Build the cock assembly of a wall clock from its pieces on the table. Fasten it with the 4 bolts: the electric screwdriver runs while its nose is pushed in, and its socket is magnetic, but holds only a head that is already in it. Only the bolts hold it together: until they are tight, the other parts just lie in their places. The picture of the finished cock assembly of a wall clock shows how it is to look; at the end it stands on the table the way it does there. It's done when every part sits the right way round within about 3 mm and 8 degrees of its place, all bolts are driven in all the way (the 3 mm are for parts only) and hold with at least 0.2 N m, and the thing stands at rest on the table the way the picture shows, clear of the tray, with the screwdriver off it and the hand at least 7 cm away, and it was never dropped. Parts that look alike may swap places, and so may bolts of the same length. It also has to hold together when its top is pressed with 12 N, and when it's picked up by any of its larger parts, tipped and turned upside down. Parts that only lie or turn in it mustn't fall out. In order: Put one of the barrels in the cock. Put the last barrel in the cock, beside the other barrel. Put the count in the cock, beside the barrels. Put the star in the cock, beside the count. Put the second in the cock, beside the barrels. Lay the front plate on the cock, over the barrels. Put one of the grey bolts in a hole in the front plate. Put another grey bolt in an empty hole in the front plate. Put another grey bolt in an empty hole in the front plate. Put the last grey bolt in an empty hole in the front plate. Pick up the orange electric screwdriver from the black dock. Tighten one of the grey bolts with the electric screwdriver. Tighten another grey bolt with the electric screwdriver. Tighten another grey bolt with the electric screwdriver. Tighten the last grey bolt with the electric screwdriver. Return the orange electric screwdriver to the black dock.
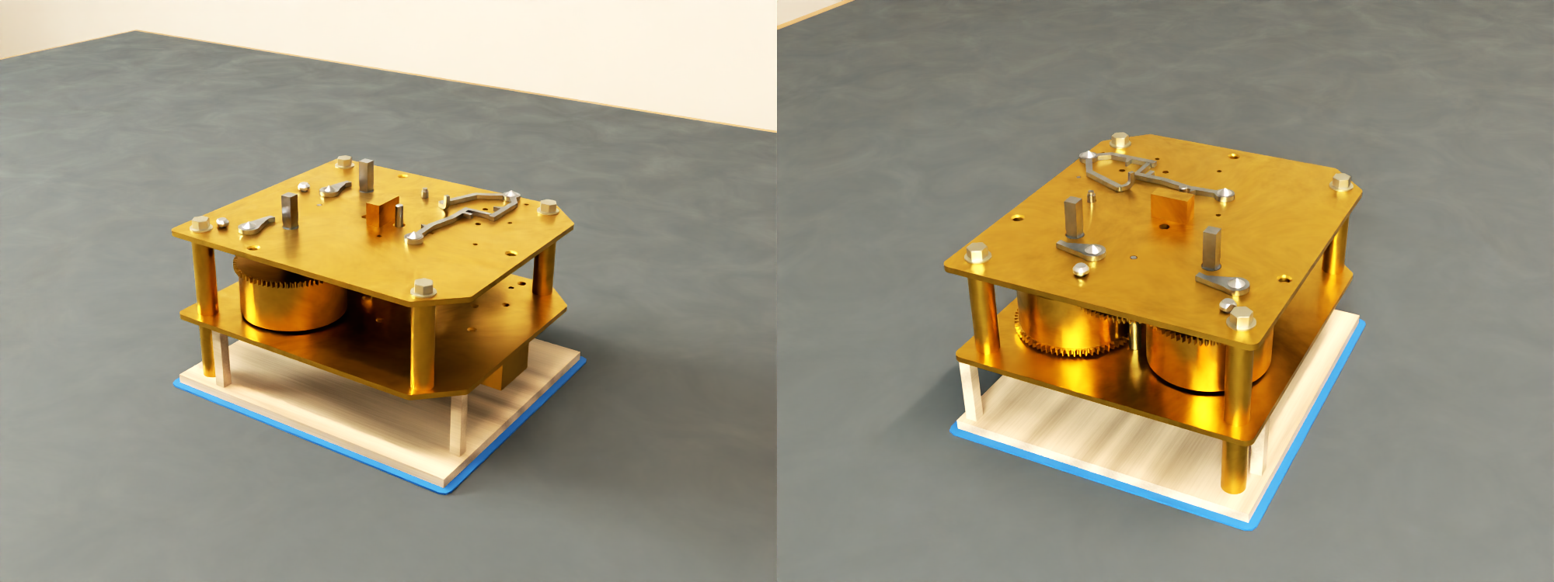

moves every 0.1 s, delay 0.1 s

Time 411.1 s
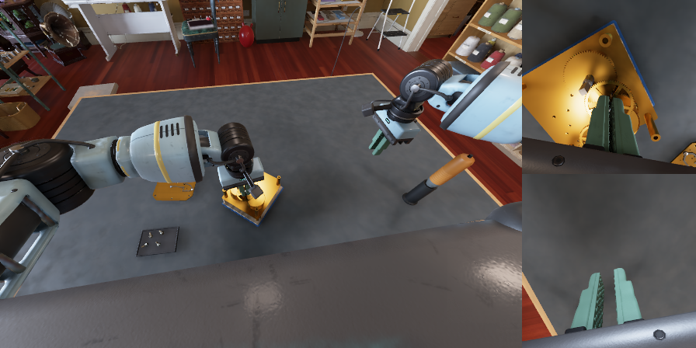C555 R588608341500600500488500599013e631549277 L489627315503600503404504472003e417560284

hold
hold
hold
hold
hold
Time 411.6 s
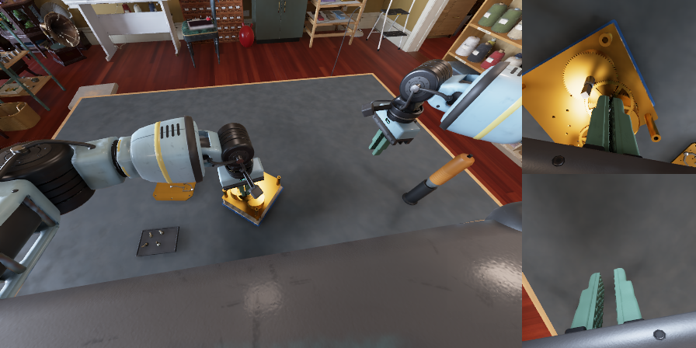C555 R588608341500600500488500599013e631549277 L489628315503600503404504472003e417561284

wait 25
L500501499
L500499500
L501498500
hold
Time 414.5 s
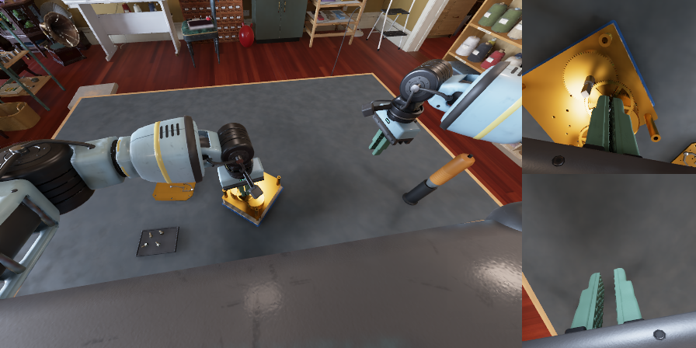C555 R588608341500600500488500599013e631549276 L489627315503600503404504472003e417561284

hold
hold
hold
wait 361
L499500500500500499500
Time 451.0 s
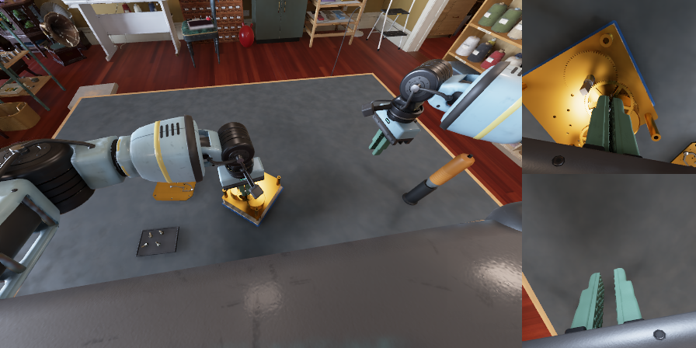C555 R588608341500600500488500599013e631549277 L489627315503600503404504472003e417560284

L498500500499500498500
hold
L499500500499500500500
hold
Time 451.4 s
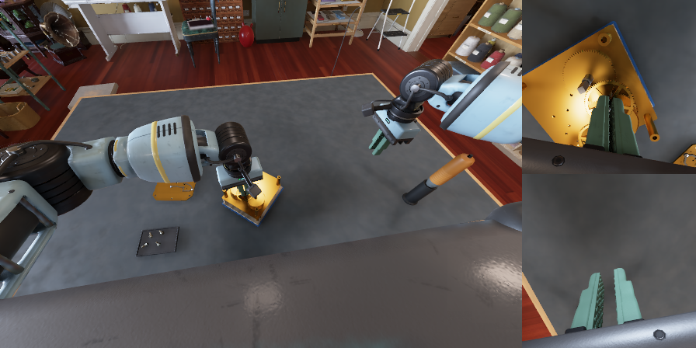C555 R588608341500600500488500599013e631549277 L488627315505600502404505472003e416561283

hold
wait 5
L501500500
hold
hold
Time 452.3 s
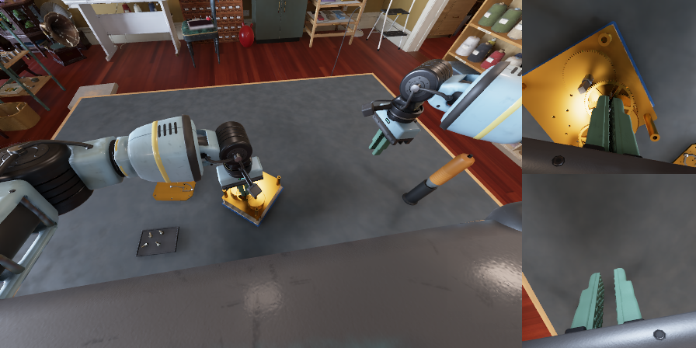C555 R588608341500600500488500599013e631549277 L489627315505600501404505472003e416561283

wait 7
L500503500
L500505500
hold
L501501500
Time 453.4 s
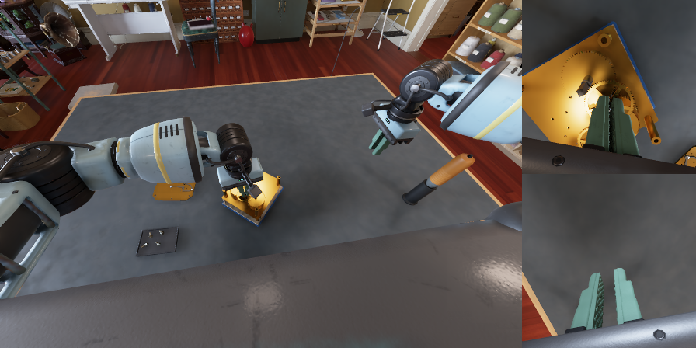C555 R588608341500600500488500599013e631549277 L489628315505600501404505472003e416561283

hold
hold
hold
hold
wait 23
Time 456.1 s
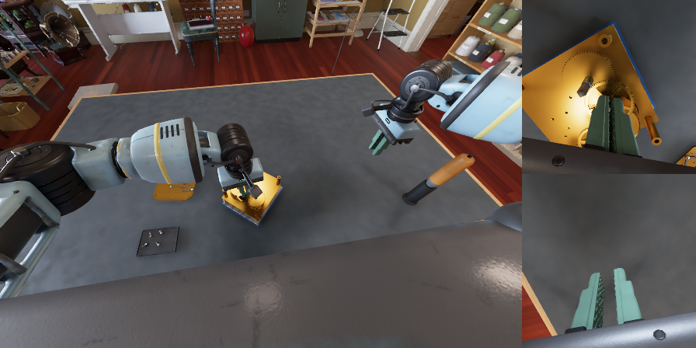C555 R588608341500600500488500599013e631549277 L489628315504600501404505472003e417561284

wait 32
L500501500500500500515
L500501500500500500511
hold
hold
hold
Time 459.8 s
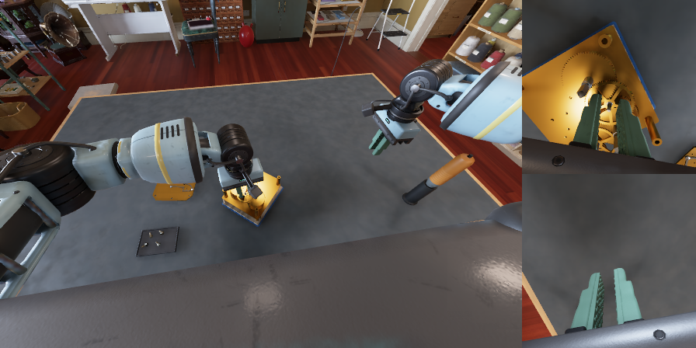C555 R588608341500600500488500599013e631549277 L489629315504600501404504472018e417561283

hold
hold
hold
L500499500
L500497500
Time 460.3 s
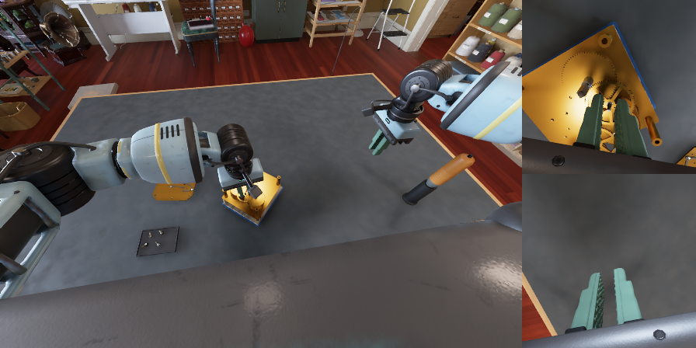C555 R588608341500600500488500599013e631549277 L489629315504600501404505472014e417562283

L499494500
L499489500
L499483500
L499481500
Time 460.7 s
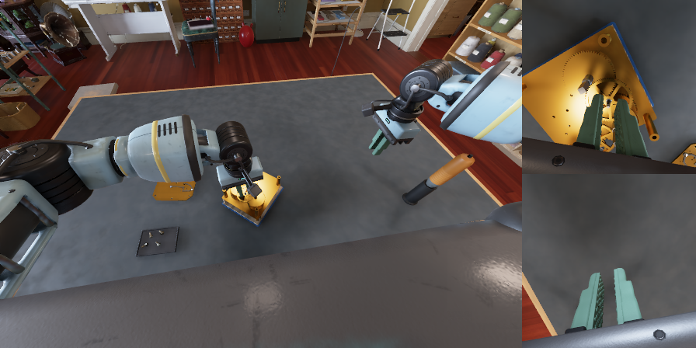C555 R588608341500600500488500599013e631549277 L489626315504600501404505472014e416560284

L499482500
L499486500
L499491500
L500496500
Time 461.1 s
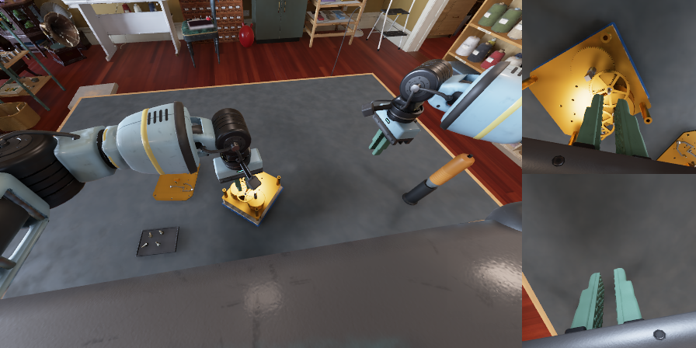C555 R588608341500600500488500599013e631549277 L488618315504600502404505472014e415556284

hold
hold
hold
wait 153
L499500500500499500504
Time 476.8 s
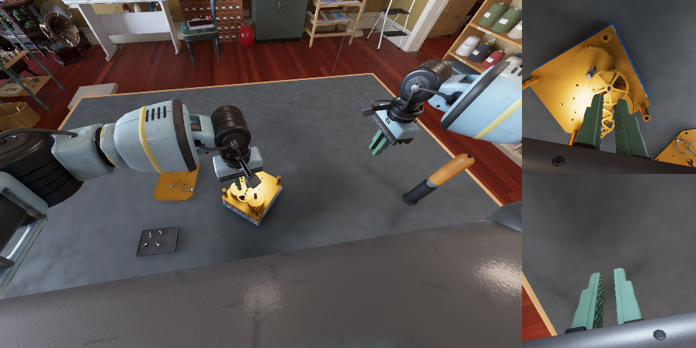C555 R588608341500600500488500599013e631549277 L488617315504600501404505472014e415556284

L497500501500496500500
L494500502500492500500
L489499504499486500500
L484499506499480500504
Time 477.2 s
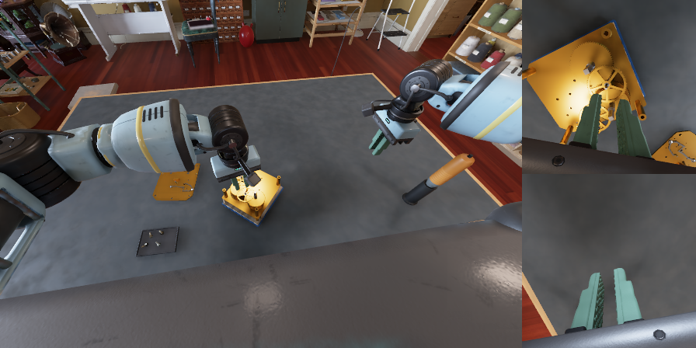C555 R588608341500600500488500599013e631549277 L486617315504600502407504463018e414556284

L479499508499474500500
L476499509499471500504e485497494
L475500510499469500500
L476501511499469500505
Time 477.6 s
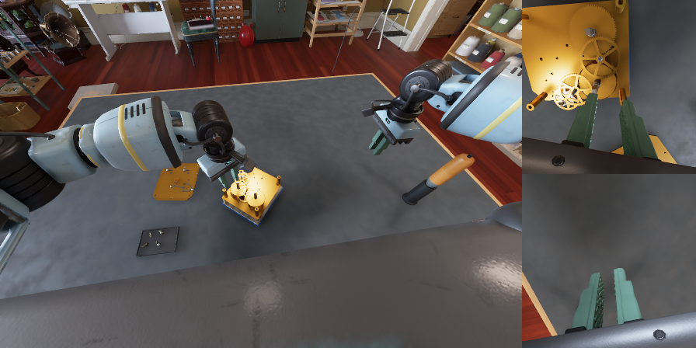C555 R588608341500600500488500599013e631549277 L477617319504600501428504430026e408556282

L476503510498470500500
L476504510499470500504
L476506508499470500500
L476507508499469500503
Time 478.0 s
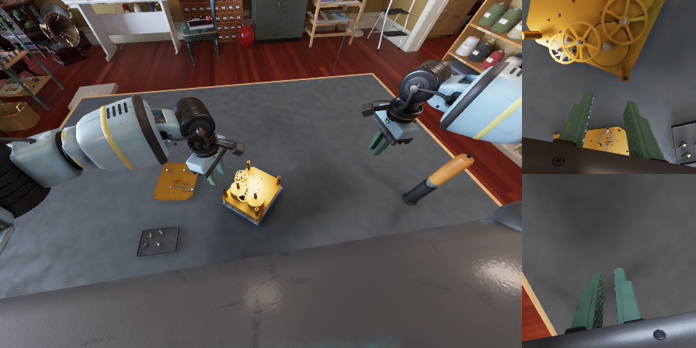C555 R588609341500600500488500599013e630549277 L467619323503600501467502406035e403557279

L476507509499470501500
L475507509499470501500
L475508509499470500500
L475508509500470500500
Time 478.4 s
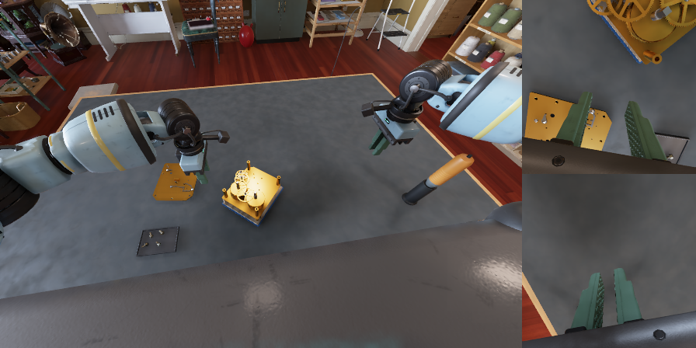C555 R588609341500600500488500599013e630549277 L456622327502600501512500401038e398558276

L475507509500470501500
L476506509499470501505
L476506510499469500500
L476507510500469500500
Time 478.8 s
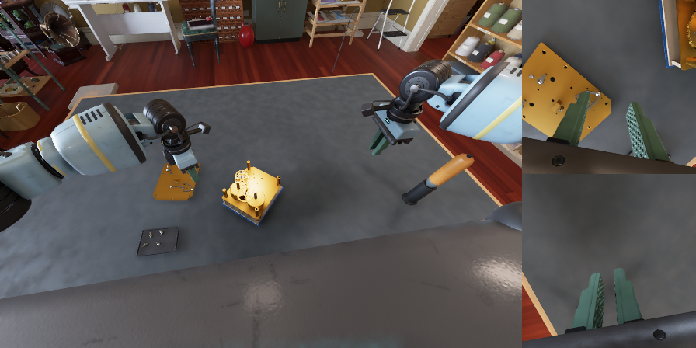C555 R588608341500600500488500599013e631549277 L445625331501600500555499416043e395560273

L476508509500470501497
L476508509500470501500
L476508510500470500500e496500498
L476507510500470500500
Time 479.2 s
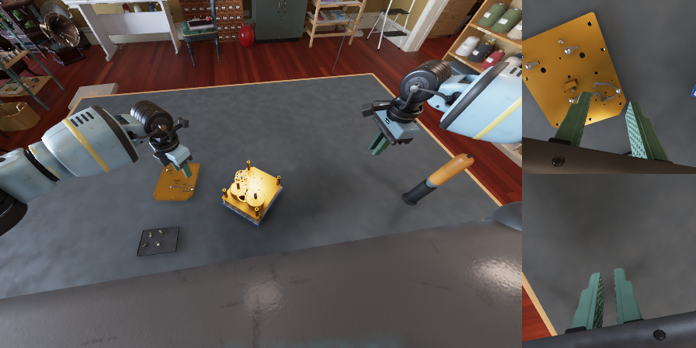C555 R588609341500600500488500599013e631549277 L435628335501600501586500450040e392562271

L476507509500471501500
L478509508500473501500
L483511506500478500500
L489511504500485500500
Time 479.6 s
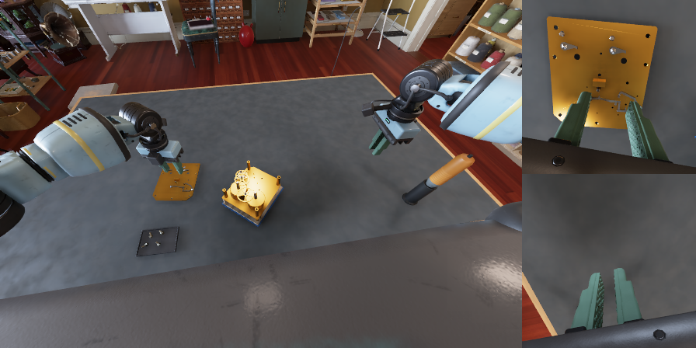C555 R588608341500600500488500599013e631549277 L425631338500600500599500490040e392563270

L494509502500492500500
L498507500500497500500
L500504500
hold
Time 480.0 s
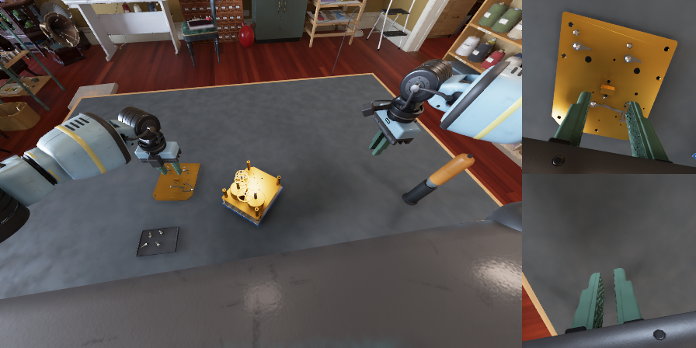C555 R588608341500600500488500599013e631549277 L423635339500600500600500500040e392564270

hold
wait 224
L500500500500500500497
L500503500
L499508500500500500496
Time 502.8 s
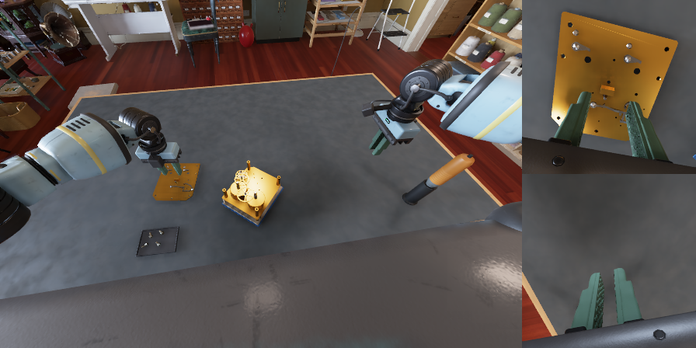C555 R588608341500600500488500599013e631549277 L423635339500600500600500500037e392565270

L499516499
L500520499
L500520499
L500516500
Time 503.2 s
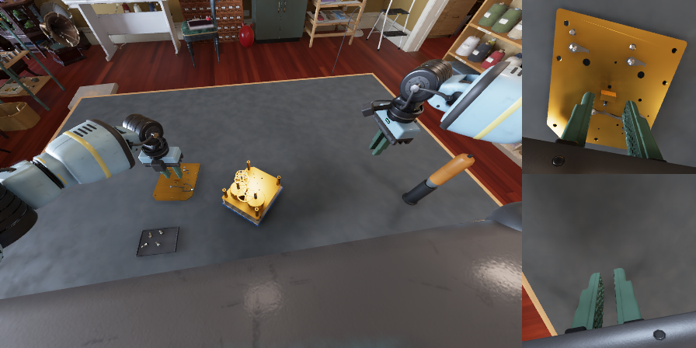C555 R588608341500600500488500599013e631549277 L423641339500600500600500500033e393567270

L501511499
L500506500500500500503
hold
L500501500500500500497
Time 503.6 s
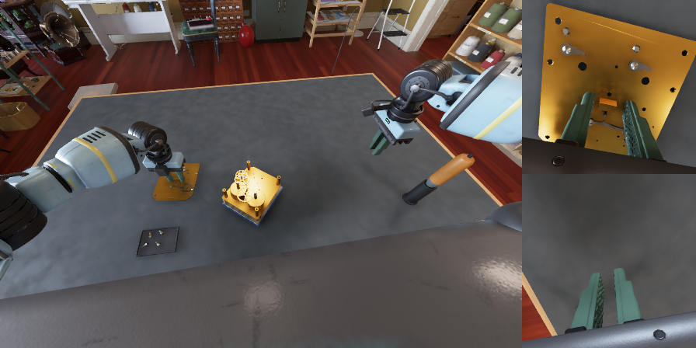C555 R588608341500600500488500599013e631549277 L423646339500600500600500500035e395570270

L500500500500500500464
hold
hold
hold
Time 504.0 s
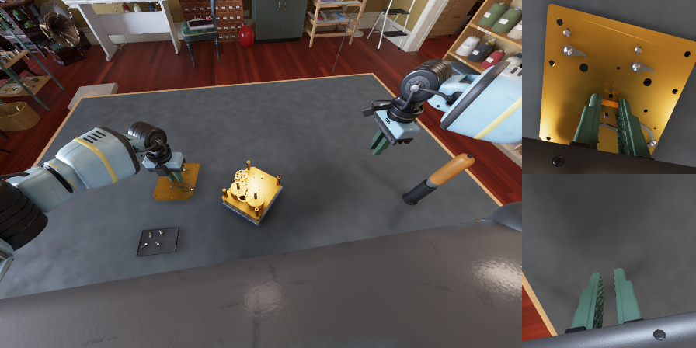C555 R588608341500600500488500599013e631549277 L422646339500600500600500500018e395570270

L501499500
L501496500
L500492500
L499484500
L499477500
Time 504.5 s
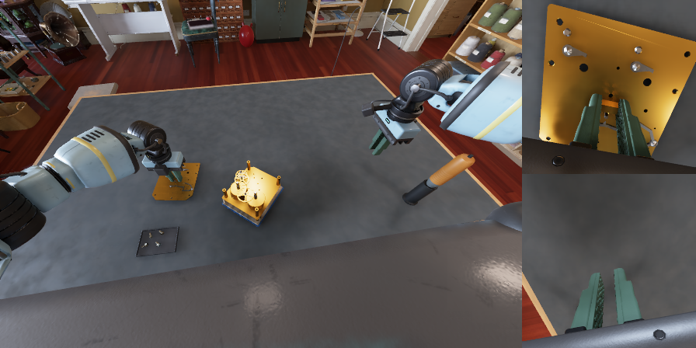C555 R588608341500600500488500599013e631549276 L423645338500600500600500500018e395569270

L500479500
L500486500
L500492500
L500496501
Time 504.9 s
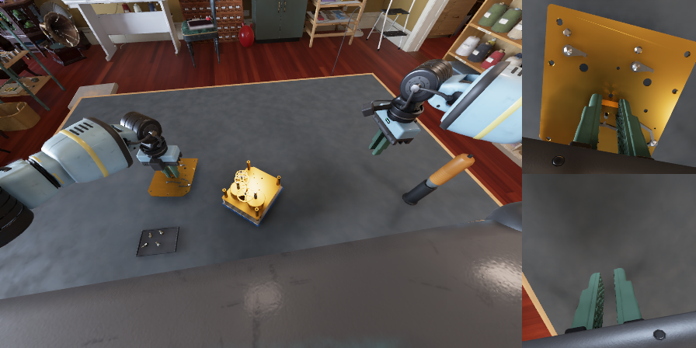C555 R588608341500600500488500599013e631549277 L422638339500600500600500500018e392566270

hold
hold
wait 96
L501497499500502500500
L504495499500506500500
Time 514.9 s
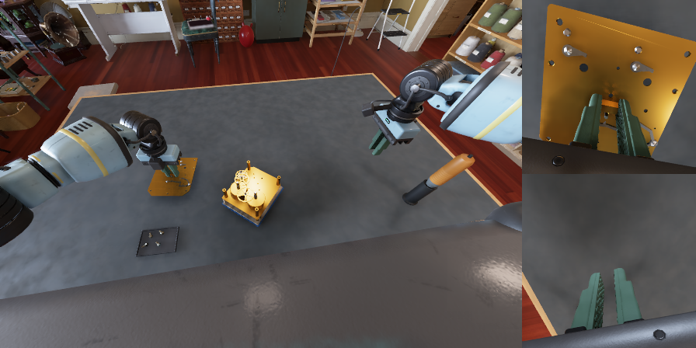C555 R588608341500600500488500599013e631549276 L422638339500600500600500500018e392566270

L508490498500512500500
L513486497500519500500
L517482496500525500500
L520480495500529500500
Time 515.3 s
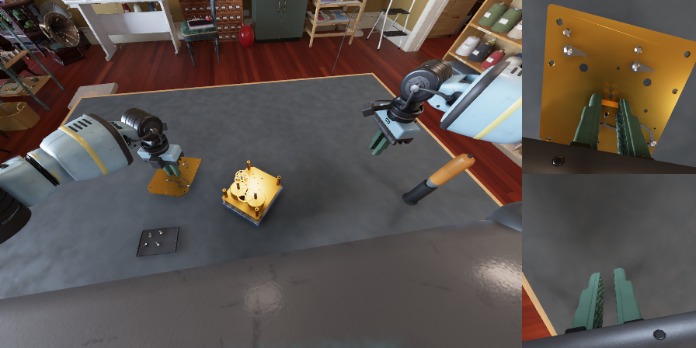C555 R588608341500600500488500599013e631549276 L426635338500600500598500483018e392564270

L521479495500531500500
L522480495500531500500
L522479496500531500500
L522480496500532500500
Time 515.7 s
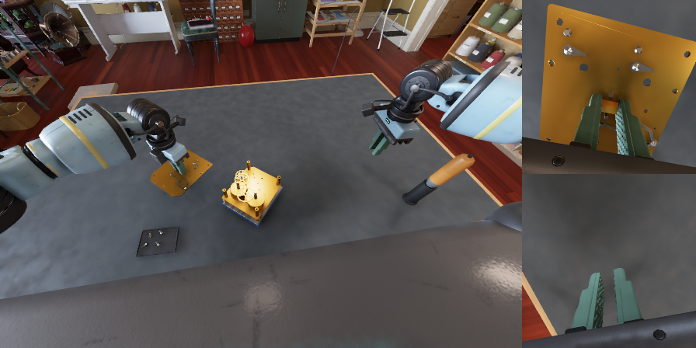C555 R588608341500600500488500599013e631549276 L434626336500600500581500441018e393561272

L522480496500532499500
L521482495500531499500
L521483496501531500500
L521487496500532500500
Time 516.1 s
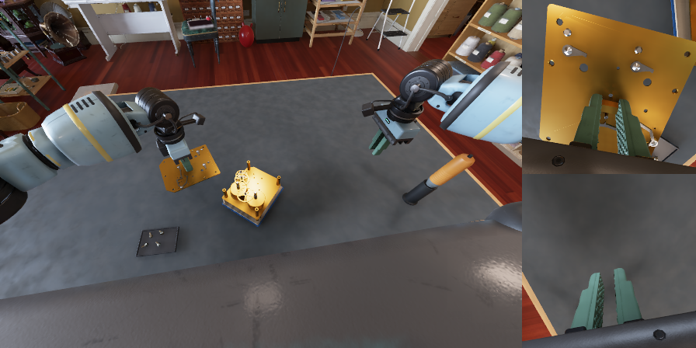C555 R588608341500600500488500599013e631549276 L444619334500600500544500410018e395557274

L522490495500532500500
L521493495500531500500
L522496494500531500500
L523497495500531499500
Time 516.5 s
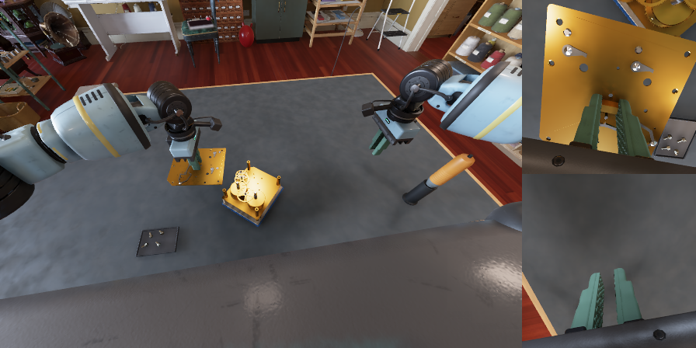C555 R588608341500600500488500599013e631549276 L453615332500600500497500400018e399555277

L523497495500532499500e511495507
L522497496500532500500
L521497496500531500500
L521497495500531500500
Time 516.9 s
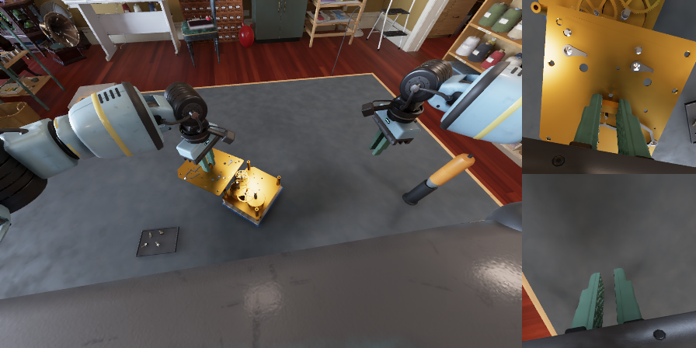C555 R588608341500600500488500599013e631549276 L463614330500600500451500413018e404554280

L521497495500532500500
L521496495500532500500
L521496496500531500500
L521496495500531500500
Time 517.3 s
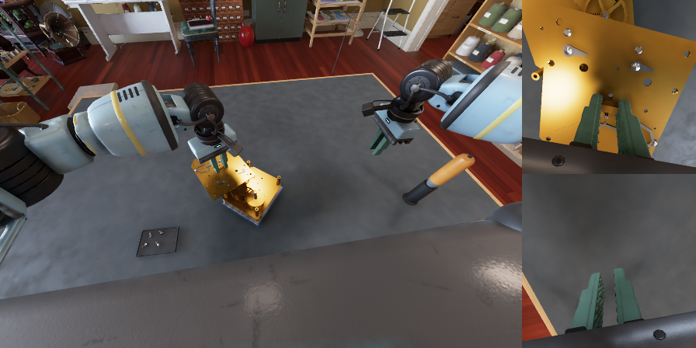C555 R588608341500600500488500599013e631549276 L472614328500600500416500445018e410553283

L522496495500531499500
L522496495500532499500
L522497496500532500500
L522498496500532500500
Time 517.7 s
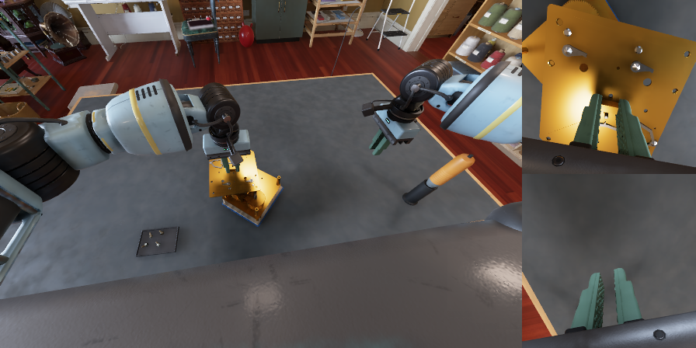C555 R588608341500600500488500599013e631549276 L481613326501600500401501490018e416552285

L522499496500531500500
L520500496500529500500
L516502496500524500500
L512506496500518500500
